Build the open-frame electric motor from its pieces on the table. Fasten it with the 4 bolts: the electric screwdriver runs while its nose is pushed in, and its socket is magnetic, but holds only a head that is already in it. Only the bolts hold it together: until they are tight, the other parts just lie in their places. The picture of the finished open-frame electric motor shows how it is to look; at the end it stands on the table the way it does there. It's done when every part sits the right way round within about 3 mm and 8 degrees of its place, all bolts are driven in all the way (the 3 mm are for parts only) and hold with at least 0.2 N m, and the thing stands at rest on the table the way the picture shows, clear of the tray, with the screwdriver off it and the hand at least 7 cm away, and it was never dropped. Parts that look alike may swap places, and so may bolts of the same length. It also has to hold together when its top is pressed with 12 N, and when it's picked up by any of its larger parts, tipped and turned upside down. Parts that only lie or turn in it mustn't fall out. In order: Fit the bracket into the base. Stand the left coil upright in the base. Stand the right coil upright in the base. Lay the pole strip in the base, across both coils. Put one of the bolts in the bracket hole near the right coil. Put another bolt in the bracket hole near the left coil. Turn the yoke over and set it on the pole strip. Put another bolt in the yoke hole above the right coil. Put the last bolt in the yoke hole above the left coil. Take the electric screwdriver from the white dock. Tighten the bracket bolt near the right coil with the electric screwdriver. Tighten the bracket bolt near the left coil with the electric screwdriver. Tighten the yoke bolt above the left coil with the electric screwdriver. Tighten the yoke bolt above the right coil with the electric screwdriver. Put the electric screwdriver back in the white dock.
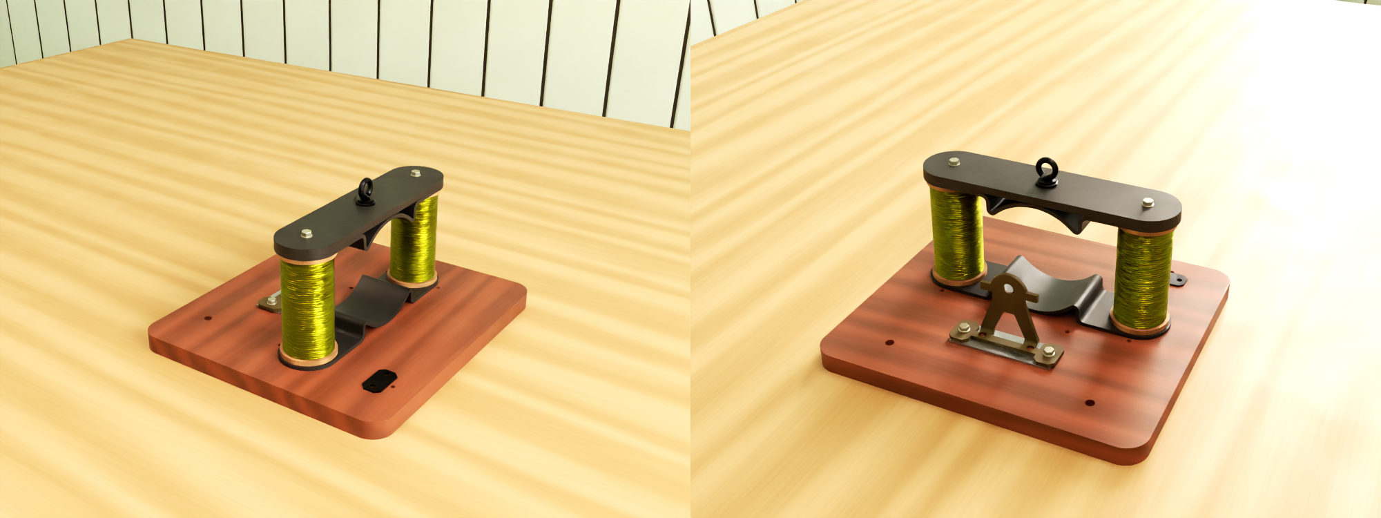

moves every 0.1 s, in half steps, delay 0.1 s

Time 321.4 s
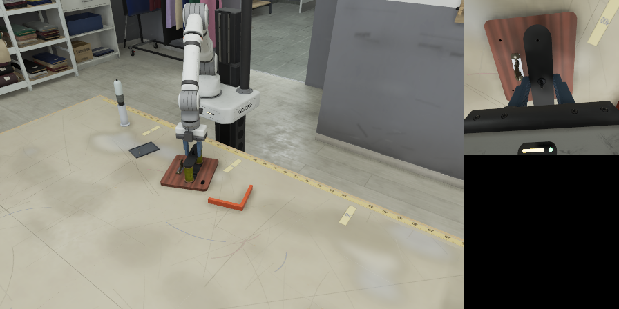C534 R465692529500600501598500479039e467577603

hold
hold
hold
hold
hold
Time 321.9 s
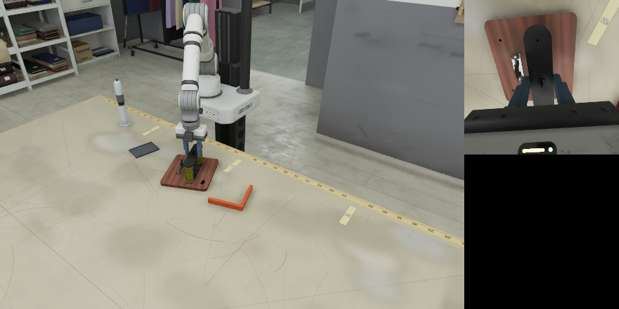C534 R465692529500600501598500479039e467577603

hold
hold
hold
hold
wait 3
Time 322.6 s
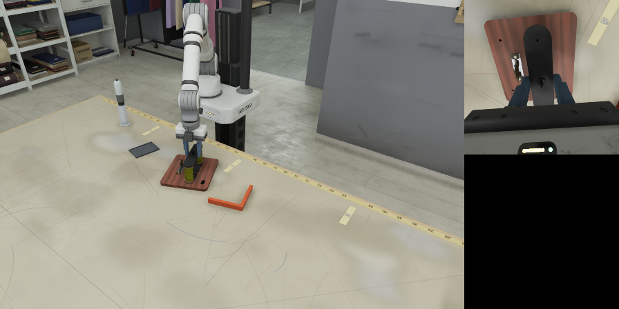C534 R465692529500600501598500479039e467577603

hold
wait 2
R500506500501500498514
R500506500501500498513
hold
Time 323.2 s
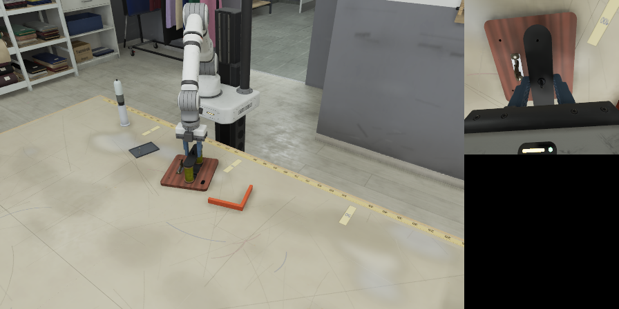C534 R465692529501600502598499479044e467577603

hold
hold
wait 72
R500498500
R502492501
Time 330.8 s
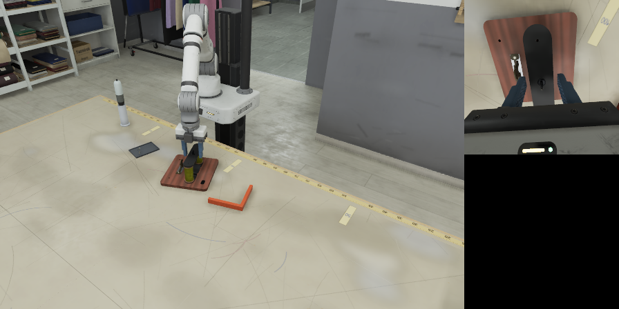C534 R465692529501600502598499479052e467577602

R502480501
R500462500
R496448502
R484448510500504500500
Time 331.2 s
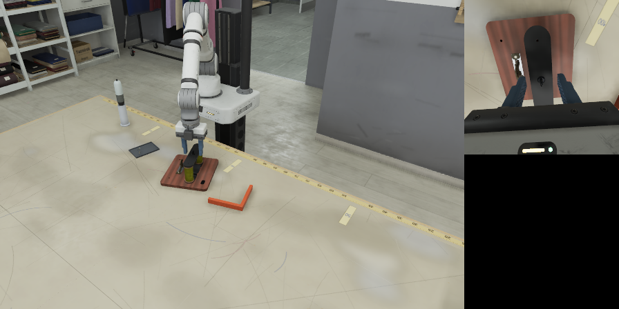C534 R465688529501600502598499479052e467576604

R471458520499510502494
R449480533499516502500
R432500545500520500488
R421516552500522500500
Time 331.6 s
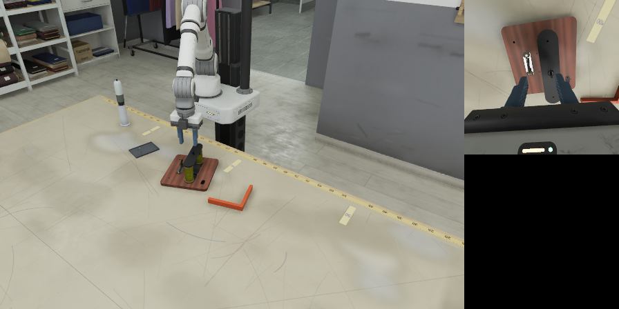C534 R459680533500600501596500473046e465570610

R420524553499520502492
R420528556499518502500
R420528556500516500493
R419530558500516500500
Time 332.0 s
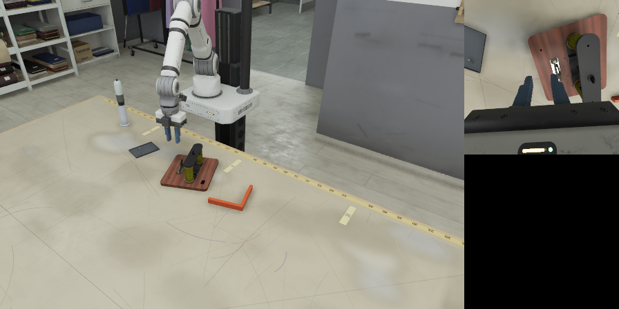C534 R442684544500600500591500459029e457567615

R419532558502516501492
R419532558500516503500
R420534556499514502497
R422536557499516502500
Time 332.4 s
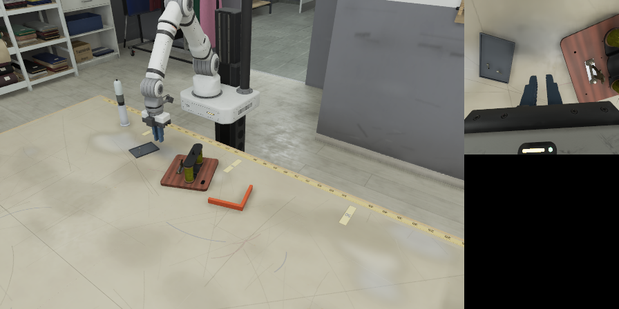C534 R425691556500600500586500449014e448567618

R422536557500518500500
R424540554502520501500
R428542550500520503500
R445542538499518502500
